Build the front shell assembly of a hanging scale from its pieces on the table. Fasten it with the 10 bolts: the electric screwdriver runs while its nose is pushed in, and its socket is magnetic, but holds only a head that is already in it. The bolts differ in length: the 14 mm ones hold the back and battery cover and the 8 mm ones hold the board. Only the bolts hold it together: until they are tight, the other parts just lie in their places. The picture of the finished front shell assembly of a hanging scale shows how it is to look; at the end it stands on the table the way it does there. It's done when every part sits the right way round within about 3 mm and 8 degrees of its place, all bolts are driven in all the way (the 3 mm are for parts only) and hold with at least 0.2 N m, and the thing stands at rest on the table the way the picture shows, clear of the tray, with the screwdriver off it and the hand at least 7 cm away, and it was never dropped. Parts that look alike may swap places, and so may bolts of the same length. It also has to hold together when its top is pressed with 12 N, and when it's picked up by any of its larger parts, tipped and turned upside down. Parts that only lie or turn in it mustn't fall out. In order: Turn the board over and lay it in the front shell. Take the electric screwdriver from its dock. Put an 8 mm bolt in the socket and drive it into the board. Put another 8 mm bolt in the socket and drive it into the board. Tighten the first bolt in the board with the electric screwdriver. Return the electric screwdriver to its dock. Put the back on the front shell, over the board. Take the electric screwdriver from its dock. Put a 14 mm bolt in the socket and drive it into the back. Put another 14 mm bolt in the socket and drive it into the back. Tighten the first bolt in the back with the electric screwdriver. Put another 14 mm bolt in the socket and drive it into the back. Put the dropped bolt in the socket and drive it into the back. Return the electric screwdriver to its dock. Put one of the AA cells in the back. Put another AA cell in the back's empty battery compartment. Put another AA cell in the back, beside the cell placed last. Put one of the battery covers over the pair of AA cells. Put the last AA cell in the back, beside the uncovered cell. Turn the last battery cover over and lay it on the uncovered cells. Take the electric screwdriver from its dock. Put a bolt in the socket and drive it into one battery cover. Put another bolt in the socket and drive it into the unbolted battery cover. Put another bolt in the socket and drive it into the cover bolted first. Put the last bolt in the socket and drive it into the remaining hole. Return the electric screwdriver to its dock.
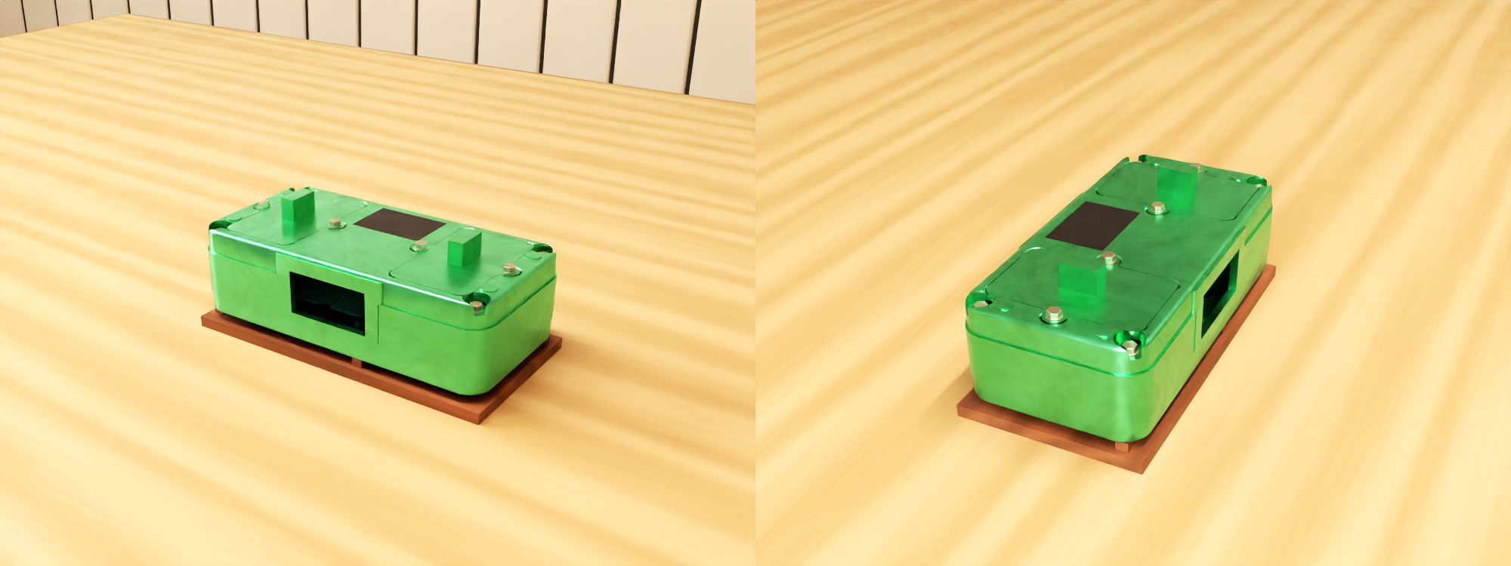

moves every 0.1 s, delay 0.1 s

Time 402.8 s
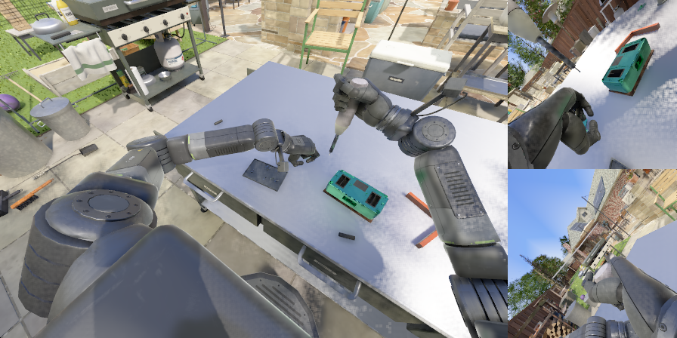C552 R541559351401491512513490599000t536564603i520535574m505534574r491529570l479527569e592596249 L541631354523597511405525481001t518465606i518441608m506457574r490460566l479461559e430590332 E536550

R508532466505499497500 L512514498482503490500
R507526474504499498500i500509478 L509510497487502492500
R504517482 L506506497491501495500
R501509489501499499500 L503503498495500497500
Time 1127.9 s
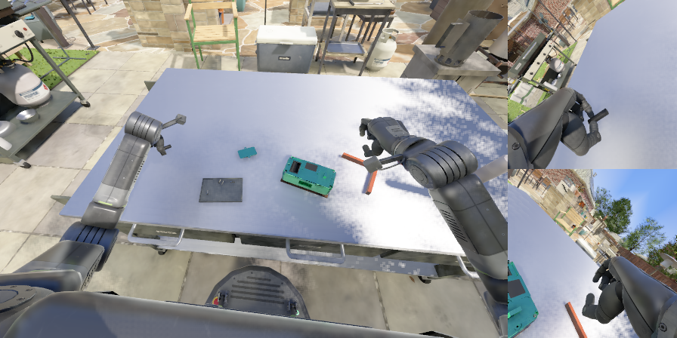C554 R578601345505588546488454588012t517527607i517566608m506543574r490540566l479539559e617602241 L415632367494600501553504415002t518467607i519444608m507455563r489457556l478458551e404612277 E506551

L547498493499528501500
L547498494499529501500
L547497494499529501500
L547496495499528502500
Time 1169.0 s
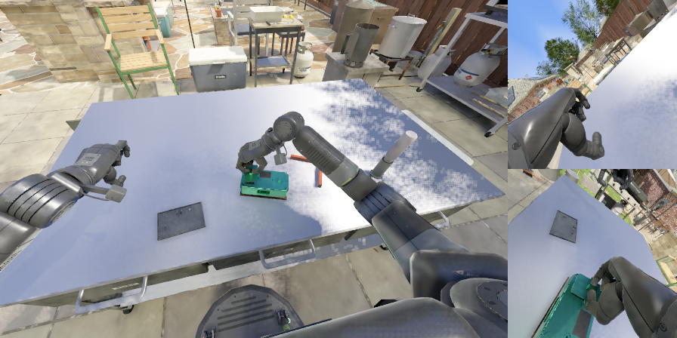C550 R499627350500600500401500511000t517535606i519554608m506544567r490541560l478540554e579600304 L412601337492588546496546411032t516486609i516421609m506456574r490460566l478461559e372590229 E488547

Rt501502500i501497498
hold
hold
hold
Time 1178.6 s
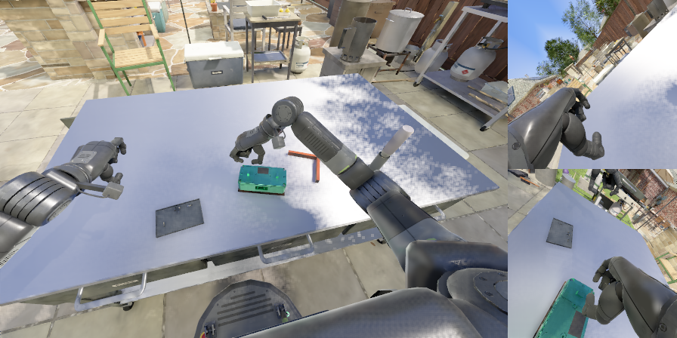C551 R497619351499600494401500512013t517527606i517567607m506544574r490540566l478539559e576598308 L411601336491588546497546411032t516486609i516421609m506456574r490460566l478461559e372590227 E487548

hold
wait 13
R501500499t500499500i500501500
R500505498501500500500
R500511498502500500500
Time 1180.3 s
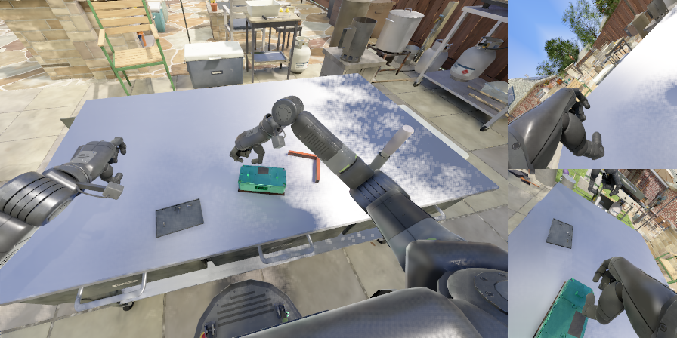C551 R497619351499600494401500512013t517527606i517567607m506544574r490540566l478539559e576597308 L411601336491588546497546411032t516486609i516421609m506456574r490460566l478461559e372590227 E487548

R501520498503500500500
R501525499503500500500
R502525499503500499500
R502519499
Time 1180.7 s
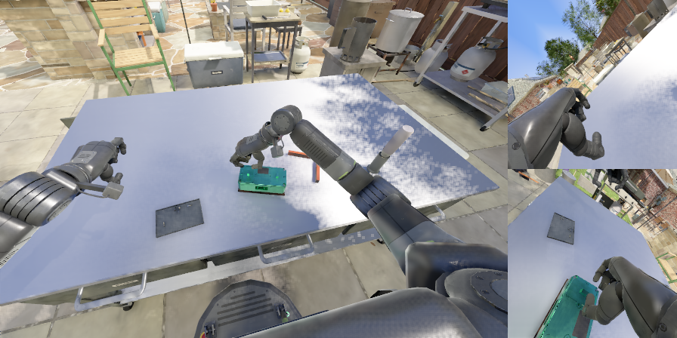C551 R497627351499600497401500512014t517527606i517568607m506544574r490540566l478539559e577601305 L411601336491588546497546411032t516486609i516421609m506456574r490460566l478461559e372590227 E487548

R502514499
R501510499
R500505499
hold
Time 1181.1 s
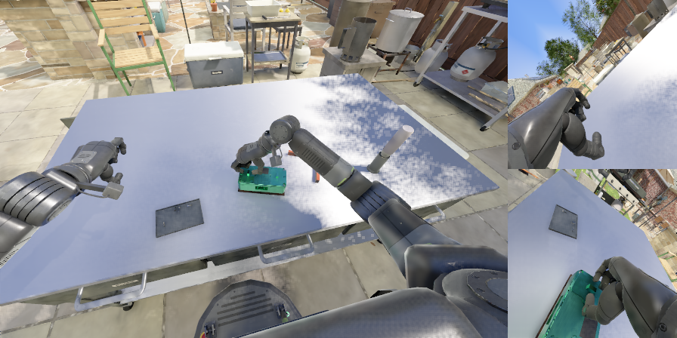C551 R497633351500600498401500512014t517527606i517568607m506544574r490540566l478539559e577603303 L411601336491588546497546411032t516486609i516421609m506456574r490460566l478461559e372590227 E487548

hold
hold
hold
hold
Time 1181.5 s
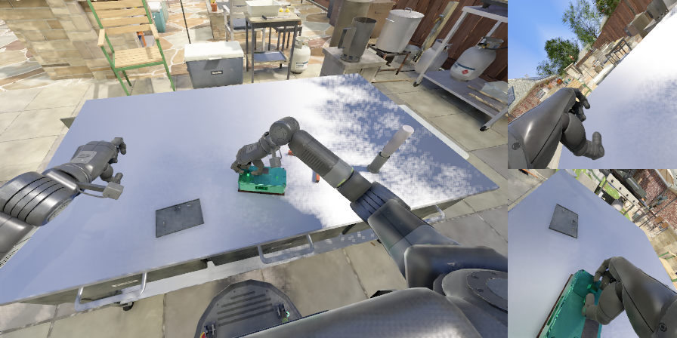C551 R497634351500600498401500512014t517527606i517568607m506544574r490540566l478539559e577603303 L411601336491588546497546411032t516486609i516421609m506456574r490460566l478461559e372590227 E487548

Rt500503500i500498500
Rt500505500i500496501
Ri500496501
Ri500495500
Ri500497500
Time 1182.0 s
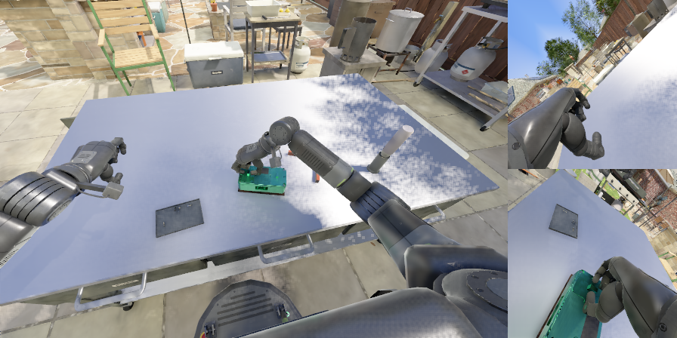C551 R497634351500600498401500512008t517531606i518564608m506544574r490540566l478539559e577603303 L411601336491588546497546411032t516486609i516421609m506456574r490460566l478461559e372590227 E487548

Rt500501500i500501500
Rt501502500i500502500
Rt501503500
Rt500503500
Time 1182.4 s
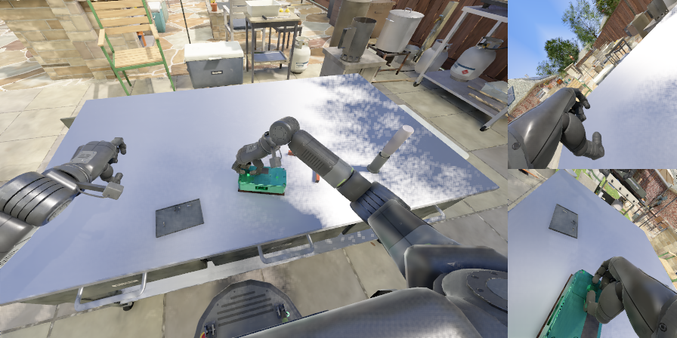C551 R497634351500600498401500512006t518533607i518564608m506544574r490540566l478539559e577603303 L411601336491588546497546411032t516486609i516421609m506456574r490460566l478461559e372590227 E487548

Rt500503500
Rt500500499i500498499m500500499r500500499l501500500
Ri500497499m500500497r500500497l501501498
Rt500500499
Rt500501499m500500497r500500497l500500497
Ri500499499m500500497r500500497l500500498
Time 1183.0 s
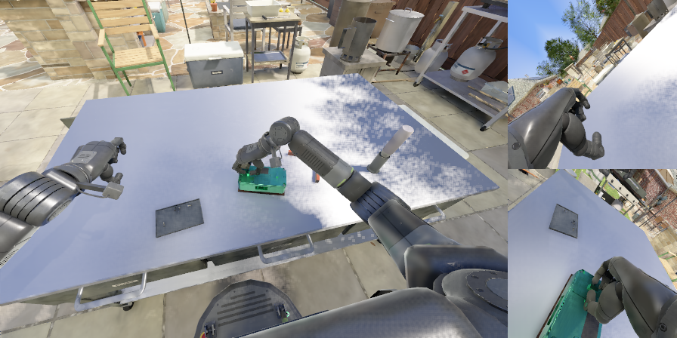C551 R497634351500600498401500512004t518534606i518562607m506544572r491540564l479540557e577603303 L411601336491588546497546411032t516486609i516421609m506456574r490460566l478461559e372590227 E487548

Ri500499500m500500497l500500498
Rt500501500i500499500r499501498l500501498
Rt500501500m500500498
Rt500502500i500499500m500500499
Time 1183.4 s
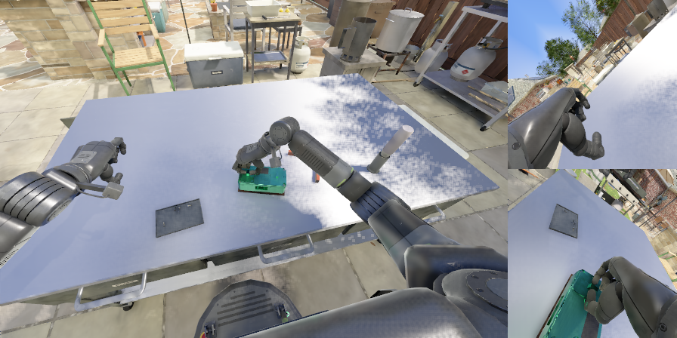C551 R497634351500600498401500512002t518535605i518560607m507544568r490540561l479540555e577603303 L411601336491588546497546411032t516486609i516421609m506456574r490460566l478461559e372590227 E487548

Rr500501499
Ri500499500
Ri500499500
R501499500501499500500t500502499
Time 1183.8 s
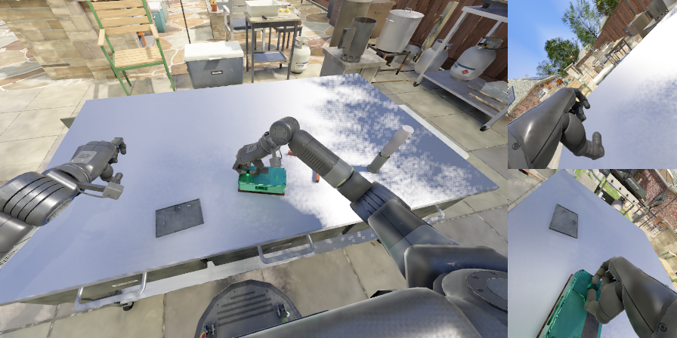C551 R497634351500600498401500512001t518535606i518559607m507544567r490541560l478541554e577603303 L411601336491588546497546411032t516486609i516421609m506456574r490460566l478461559e372590227 E487548

R500499501501498500500i500499500
R500500501501498499500
R500501500500498499500
R501501499500499500500i500499500
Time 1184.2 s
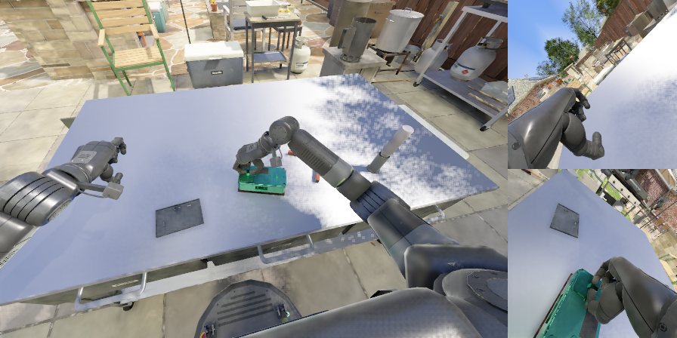C551 R497634351500600500401500510001t518536606i518559607m507544567r490541559l478541554e577603303 L411601336491588546497546411032t516486609i516421609m506456574r490460566l478461559e372590227 E487548

hold
hold
Rt500502499
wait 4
R500500500
hold
hold
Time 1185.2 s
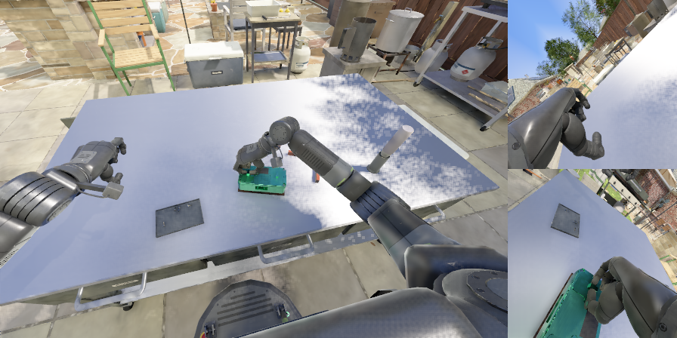C551 R497634351500600499400500509000t518536606i519558607m507544567r490541559l478541554e577603303 L411601336491588546497546411032t516486609i516421609m506456574r490460566l478461559e372590227 E487548

R499500500
hold
R499500499500498500500
R500500498500497500500t500503499
R501500498500499500500
R502500499500502499500
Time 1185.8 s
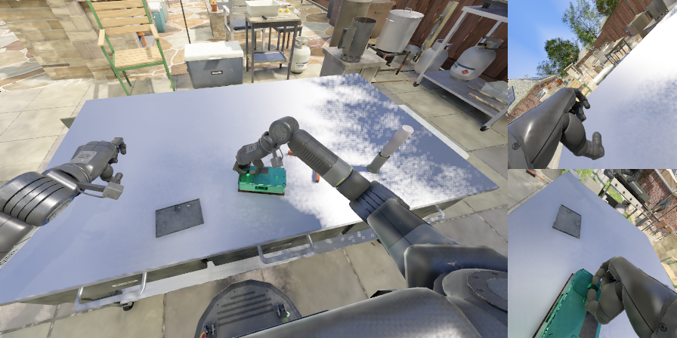C551 R497634351500600500400500507000t518535606i519557606m507544567r490541559l478541554e577603303 L411601336491588546497546411032t516486609i516421609m506456574r490460566l478461559e372590227 E487548

R502500500500504499500
R502500501500504500500
R501500501500502500500
R500500502500498500500
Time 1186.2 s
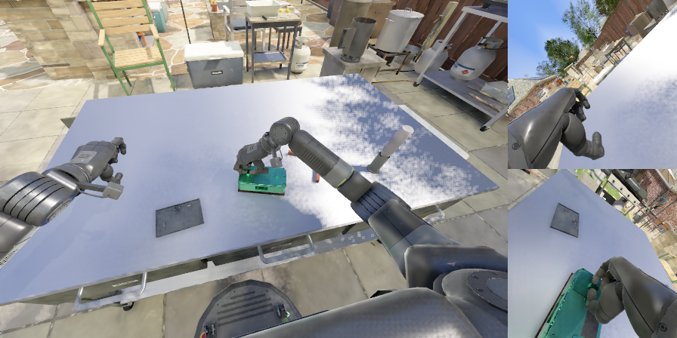C551 R497634351500600499401500511000t518536605i519558606m507544567r490541559l478541554e578603303 L411601336491588546497546411032t516486609i516421609m506456574r490460566l478461559e372590227 E487548

R499500502500496500500
R498500501500496500500
R498499499
R498499498500502500500
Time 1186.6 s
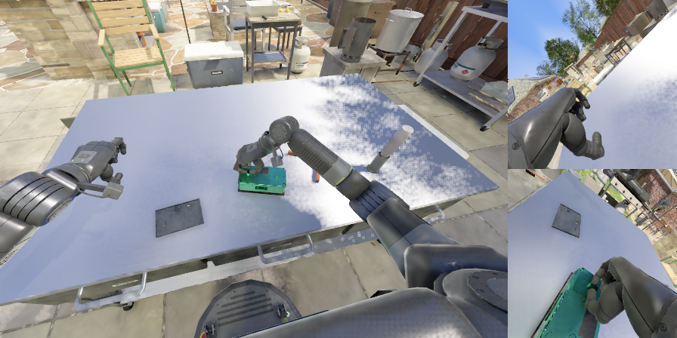C551 R497634352500600499400500507000t518536606i519557606m507544567r490541559l478541554e577603304 L411601336491588546497546411032t516486609i516421609m506456574r490460566l478461559e372590227 E487548

R499500499
R501500499
hold
hold
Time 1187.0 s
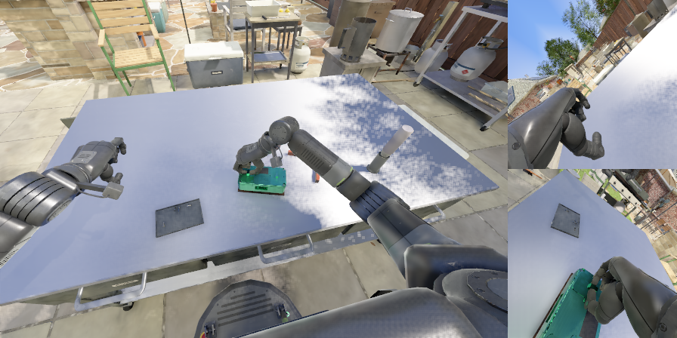C551 R497634351500600499400500509000t518536606i519557606m507544567r490541559l478541554e577603303 L411601336491588546497546411032t516486609i516421609m506456574r490460566l478461559e372590227 E487548

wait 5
Rt500501500i500502501m500500501r500500501l501499501
Rt500496501i499506501m500499503r500499504l501498503
Rt500492501i499508501m500498504r500499505
Rt500491502i499508501m500498504r500499505l500499503
Rt500492502i499506501m500501504r500500502
